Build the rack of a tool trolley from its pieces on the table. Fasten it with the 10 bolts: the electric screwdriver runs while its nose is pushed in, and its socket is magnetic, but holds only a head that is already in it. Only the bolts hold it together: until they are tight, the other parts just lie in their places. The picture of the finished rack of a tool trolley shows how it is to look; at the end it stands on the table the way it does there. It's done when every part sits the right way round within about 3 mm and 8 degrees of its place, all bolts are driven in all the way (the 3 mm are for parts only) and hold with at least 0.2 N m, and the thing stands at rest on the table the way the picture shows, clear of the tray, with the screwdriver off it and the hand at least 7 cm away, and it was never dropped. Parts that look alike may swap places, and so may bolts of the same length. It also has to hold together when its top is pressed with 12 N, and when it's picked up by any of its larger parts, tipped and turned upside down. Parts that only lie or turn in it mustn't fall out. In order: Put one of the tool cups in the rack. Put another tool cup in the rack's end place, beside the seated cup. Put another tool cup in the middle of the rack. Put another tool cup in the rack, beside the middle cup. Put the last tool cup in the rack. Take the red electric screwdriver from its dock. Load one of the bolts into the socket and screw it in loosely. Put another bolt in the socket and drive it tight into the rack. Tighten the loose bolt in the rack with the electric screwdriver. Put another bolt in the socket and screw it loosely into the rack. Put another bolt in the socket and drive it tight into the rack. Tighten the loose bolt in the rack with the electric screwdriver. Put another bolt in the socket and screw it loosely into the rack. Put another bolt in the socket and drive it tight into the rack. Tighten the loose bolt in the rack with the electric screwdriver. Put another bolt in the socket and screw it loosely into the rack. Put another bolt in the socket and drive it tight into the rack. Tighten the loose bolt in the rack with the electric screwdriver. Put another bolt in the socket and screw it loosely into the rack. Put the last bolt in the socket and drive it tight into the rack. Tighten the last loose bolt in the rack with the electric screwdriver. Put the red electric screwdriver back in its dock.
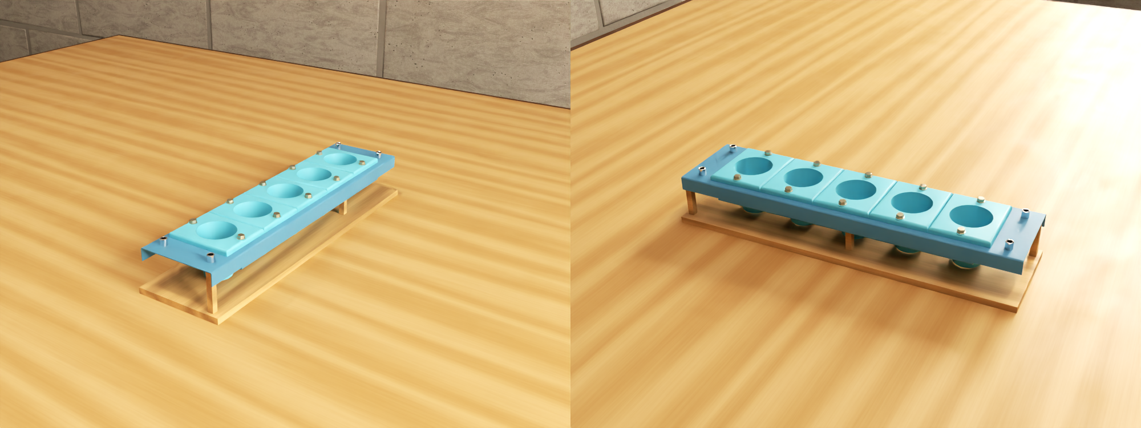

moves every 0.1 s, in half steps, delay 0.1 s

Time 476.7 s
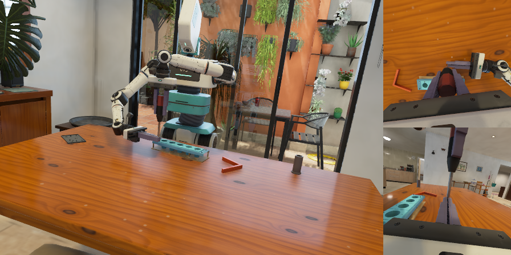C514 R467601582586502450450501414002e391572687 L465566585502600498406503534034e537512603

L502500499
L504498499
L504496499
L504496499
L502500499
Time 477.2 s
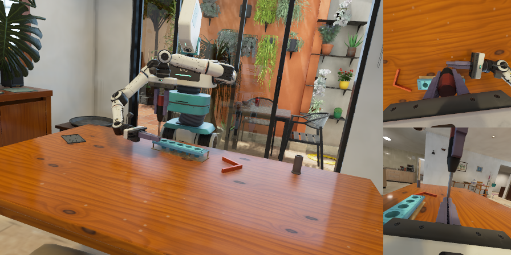C514 R468600582586502450450501414002e391571687 L466566585502600498406502534034e538512603

L500504500
L500508500
L502510499
L502510499
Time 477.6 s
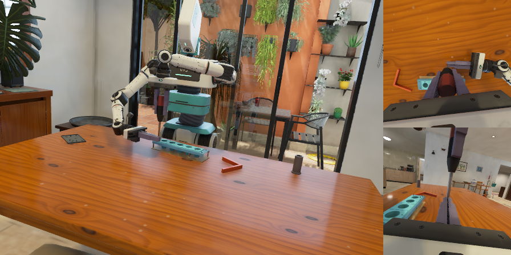C514 R467600582586502450450501414002e391571687 L466566585502600498406502534034e538512603

L502510499
L500508500
R500494500498500499509
hold
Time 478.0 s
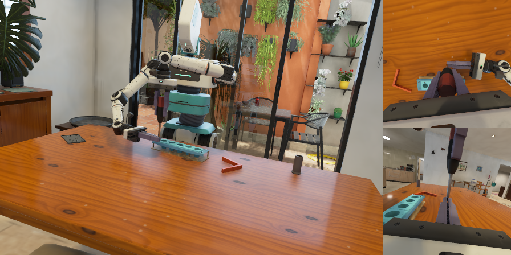C514 R467601582586503450450501414003e391571687 L466567585502600498406502534034e538513603

R502494499499500498500
hold
hold
R501494502
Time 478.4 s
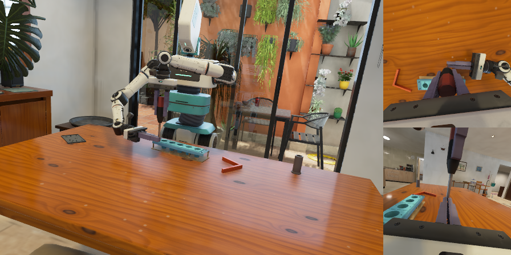C514 R467601582586503449449500414003e391571688 L466567585502600498406503533034e538513603

hold
hold
hold
R502500499500500500500 L502498499
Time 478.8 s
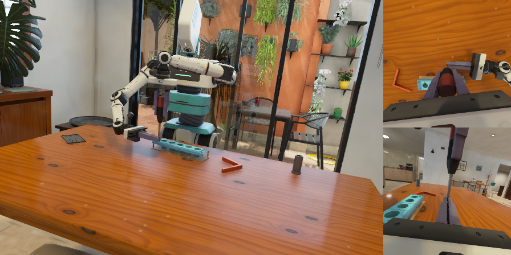C514 R467601582586504449449500414003e391571688 L466567585502600498406502534034e538513603

hold
L499500502500500500500
hold
hold
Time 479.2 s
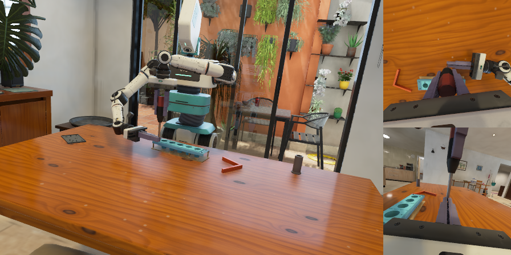C514 R467601582586504449449500414003e391571687 L466567585502600498406503534034e537512603

R500496500
L500500500
hold
hold
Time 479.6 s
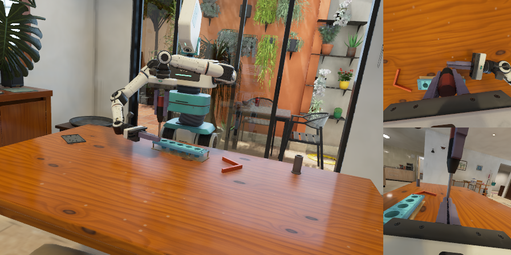C514 R467601582586504449449500414003e391571688 L466567585503600498406503534034e537512603

hold
R501498502499500498515
R501500502499500498513
hold
R500498500
hold
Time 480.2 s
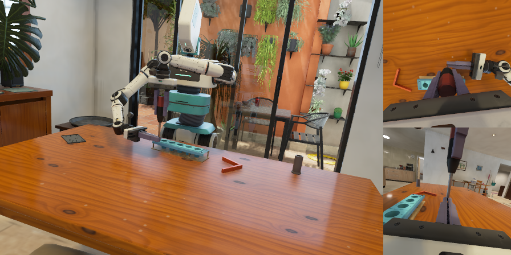C514 R467601582586504449449501414003e391571688 L466567585503600499406503534034e537513603

hold
hold
hold
hold
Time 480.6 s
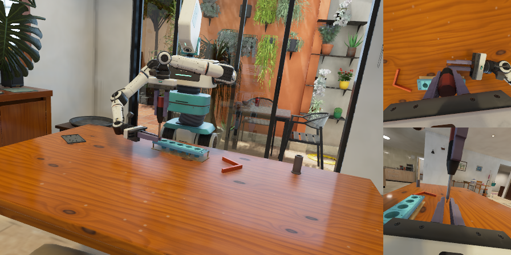C514 R467600582586503449449501414016e391571688 L466568585503600499406503534034e537513603

hold
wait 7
L501496502
L501490502
L500480500
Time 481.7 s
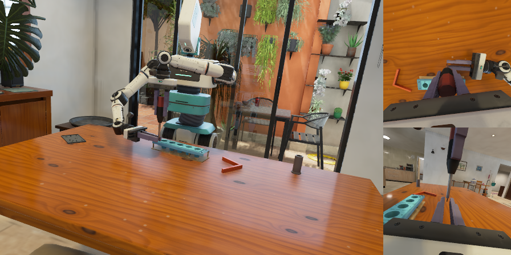C514 R467601582586503449449501414016e391571688 L466567585503600498406503534034e537513603

L502468501
L508464506
L525474514
R502500501501500502500 L543486519
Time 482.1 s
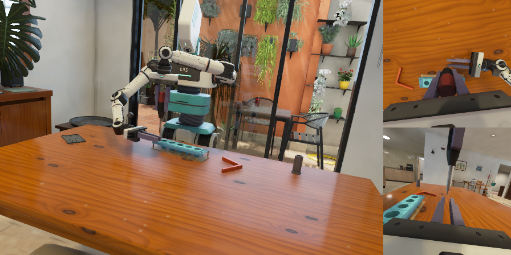C514 R467601582586503449449501414016e391571688 L467561586502600498406503534034e538510603

R513502509502498506500 L557500526
R524502518503494510500 L567508531
R535504530506490515500 L572512534
R548504537508486521500 L574514535
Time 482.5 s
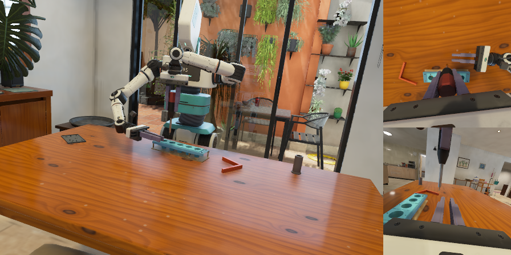C514 R471601585587509452452500412016e390570688 L481562592502600498406503534034e551511601

R558506544509484525500 L575514537
R559508548509482526500 L577514537
R557506548509482525500 L577514537
R555506547510482522500 L577514537
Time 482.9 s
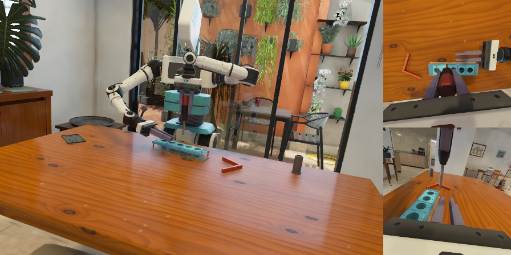C514 R483603595589528464463498407016e385561684 L497565599502600498406503534034e568514603

R555506547510482522500 L577514537
R554506545508482523497e508426440 L572514534
R549508542508482523496 L560516529
R541512536507486519509 L546518523
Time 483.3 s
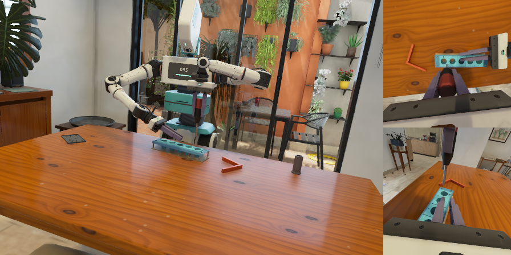C514 R495604605587544478476499403016e384548673 L513569607502600498406503533034e585517608

R525520524506490513497 L527520513
R511526511 L512520507
R503526503501498502500 L505518503
R501522502500500500497 L502512501
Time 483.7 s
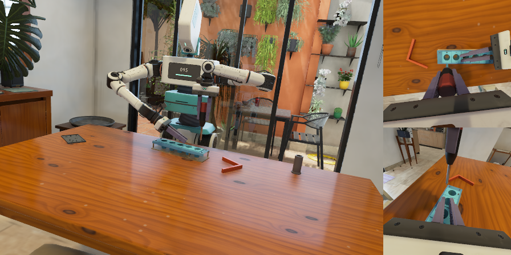C514 R500609610584552485482501402015e389541665 L519574610502600498406503534034e592519612

R501514502500500500500 L500506500
R500510500500500500497 L500502500
R499508498
R500508500
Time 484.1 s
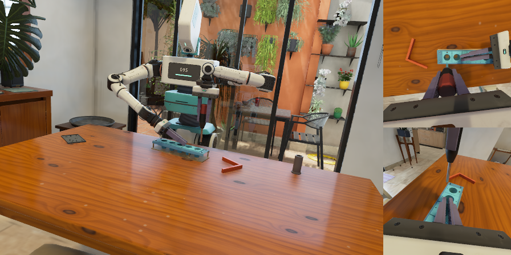C514 R500612610584552485482501402011e389544666 L519576610503600498406503534034e592520612

R501508502
hold
R501508502 L499498498
hold
hold
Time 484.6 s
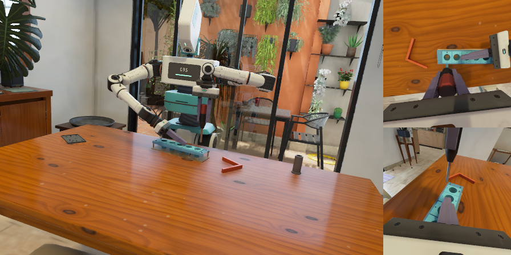C514 R500613610584551484482500402000e389545666 L519576610503600498406503534034e592520612

hold
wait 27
L499500496
L498504494
L498508494
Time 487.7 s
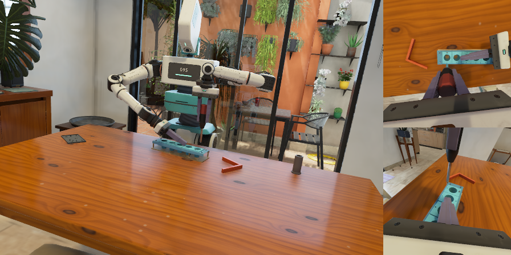C514 R500613610584551484482500402000e389545666 L519576609503600498406503533034e592520612

L498508494
L499508498
L500510500
L500510500
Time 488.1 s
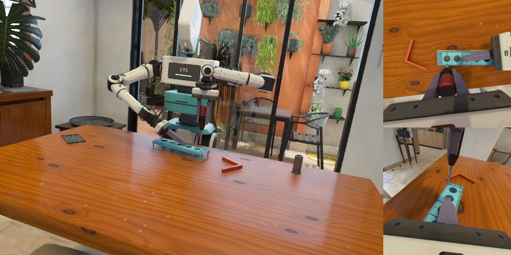C514 R500613610584551484482500402000e389545666 L518578609502600498406503534034e592521612

L500508500
L500504500
L500502500
L501502498
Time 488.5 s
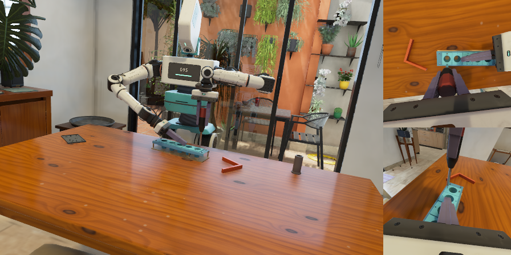C514 R500613610584551484482500402000e389545666 L518580609503600498406503534034e592522612

hold
L502500499
L501500502
hold
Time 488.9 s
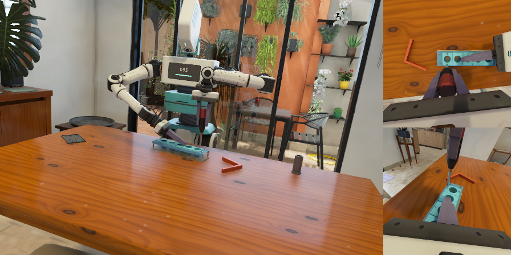C514 R500613610584551484482500402000e389545666 L519581608502600498406503533034e592522612

L499500502
hold
L498500499
hold
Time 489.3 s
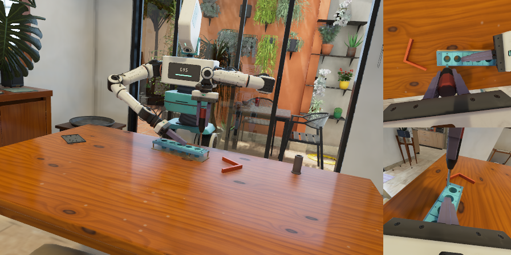C514 R500613610584551484482500402000e389545666 L518581609503600498406503533034e592522612

L499502498
hold
L499502498
hold
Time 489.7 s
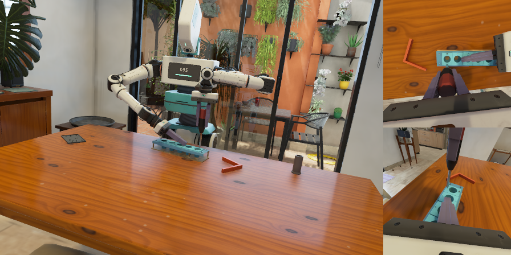C514 R500613610584551484482500402000e389545666 L518582609503600499406503534034e592523612

L501500498
L502498499
L502498501
L501500502
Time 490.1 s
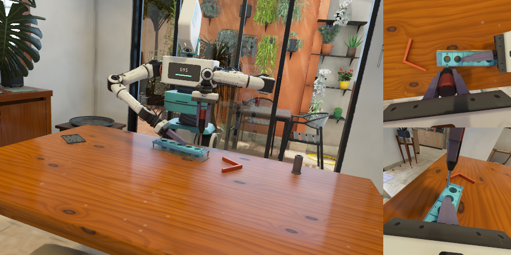C514 R500613610584551484482500402000e389545666 L518582608502600499406503534034e592523612

L499500502
hold
L498498501
L498498499
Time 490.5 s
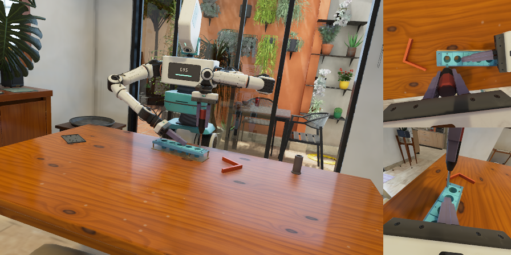C514 R500613610584551484482500402000e389545666 L518582609503600498406503533034e592523612

L499500496
L501500496501500502500
L501500498
L502500499
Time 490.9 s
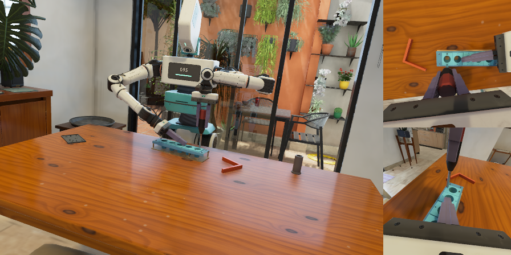C514 R500613610584551484482500402000e389545666 L518582608502600499406503534034e592523612

L501500502
hold
hold
L498500501
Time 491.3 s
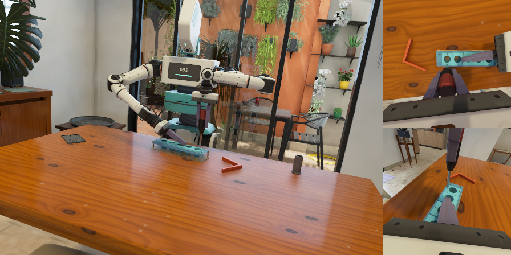C514 R500613610584551484482500402000e389545666 L518582609502600498406503533034e593523613

hold
L498502499
L499504498
L500506500
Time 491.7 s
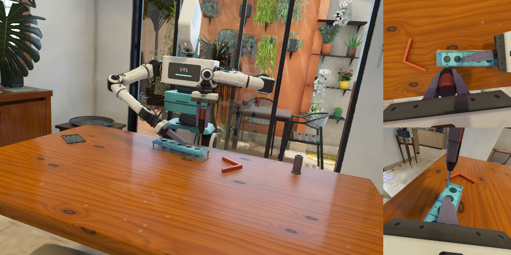C514 R500613610584551484482500402000e389545666 L518582609503600498406503533034e592523612

L502508499
L500508500
L500508500
hold
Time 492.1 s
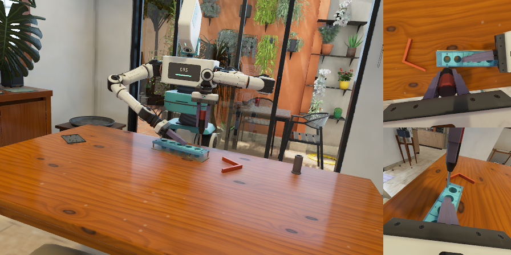C514 R500613610584551484481500402000e389545666 L518583609502600498406503533034e592523612

hold
hold
hold
hold
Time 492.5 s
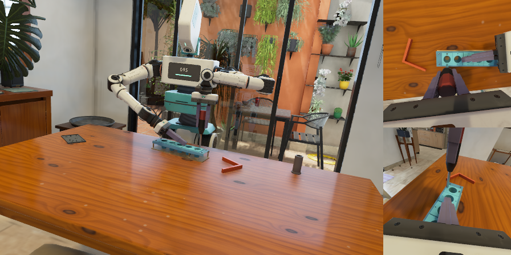C514 R500613610584551484481500402000e389545666 L518583609503600498406503533034e592523612

L502506499
hold
hold
L500506500
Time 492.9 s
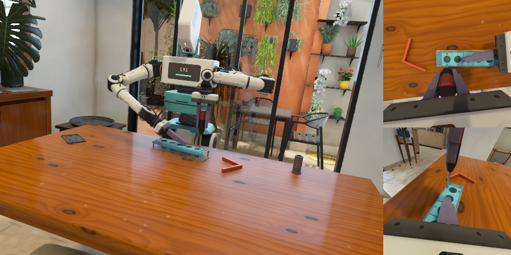C514 R500613610584551484482500402000e389545666 L518583609502600498406503534034e592523613

hold
hold
hold
hold
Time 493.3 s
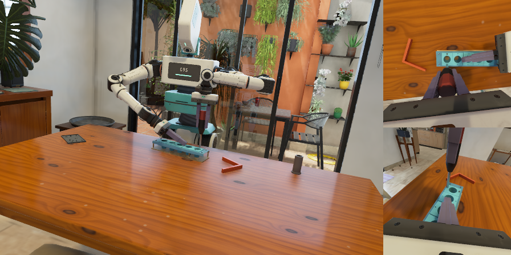C514 R500613610584551484482500402000e389545666 L518583609502600498406503533034e592523612

hold
hold
hold
L502506499
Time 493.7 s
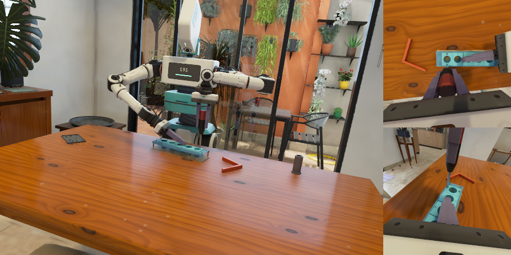C514 R500613610584551484482500402000e389545666 L518583609502600498406503533034e592523612

hold
L500506500
hold
hold
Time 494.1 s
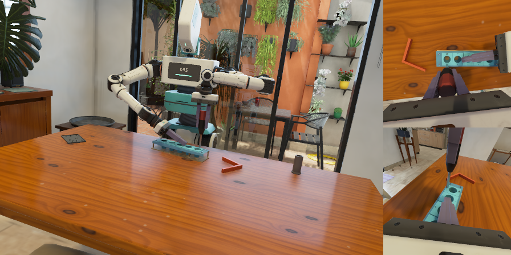C514 R500613610584551484482500402000e389545666 L518583609502600498406503533034e592523613

hold
L500506500
hold
hold
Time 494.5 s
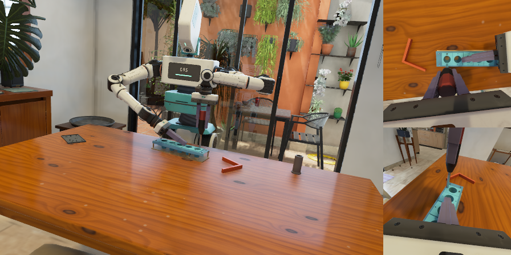C514 R500613610584551484482500402000e389545666 L518584609502600498406503533034e592524612

hold
L500506500
hold
hold
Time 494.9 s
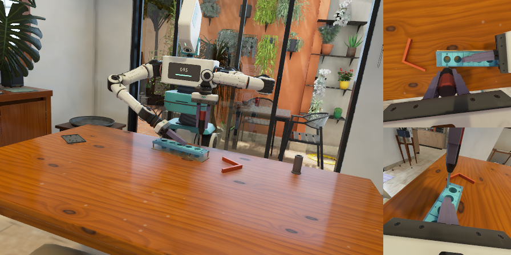C514 R500613610584551484482500402000e389545666 L518584609503600498406503533034e592524612

L500508500
hold
hold
hold
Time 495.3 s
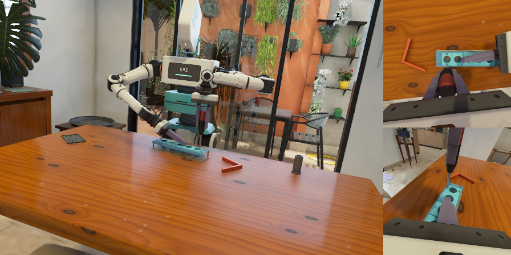C514 R500613610584551484482500402000e389545666 L518584609503600498406503533034e592524612

hold
hold
hold
L499506498
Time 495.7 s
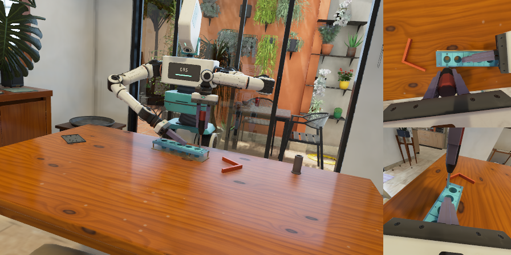C514 R500613610584551484482500402000e389545666 L518584609503600498406503533034e592524612

hold
hold
hold
L500506500
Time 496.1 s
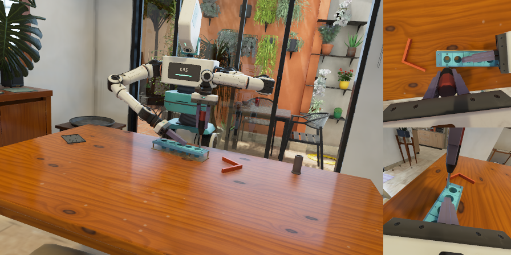C514 R500613610584551484482500402000e389545666 L518584609503600499406503534034e592524612

hold
hold
hold
hold
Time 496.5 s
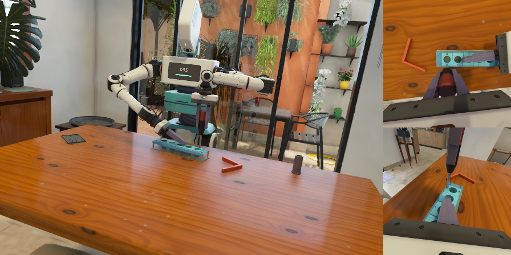C514 R500613610584551484482500402000e389545666 L518584609503600498406503533034e592524612

hold
Le502496501
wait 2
L502506499
hold
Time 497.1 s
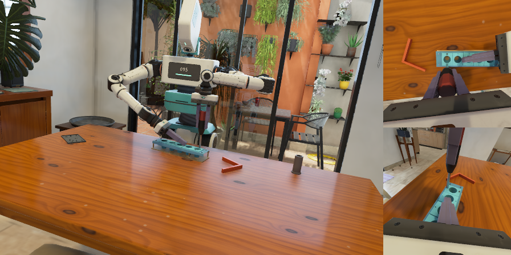C514 R500613610584551484482500402000e390545666 L518584609503600498406503533034e592523612

hold
L500506500
hold
hold
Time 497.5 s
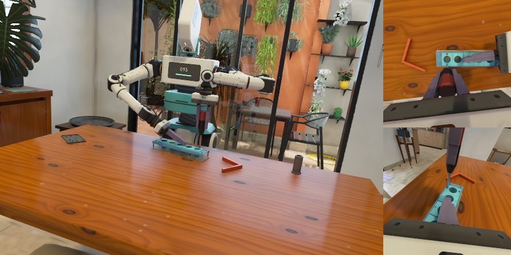C514 R500613610584551484482500402000e390545666 L518584609502600498406503533034e593523613

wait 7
L500504500
L500500500
L500492500
L499482498
L496476493
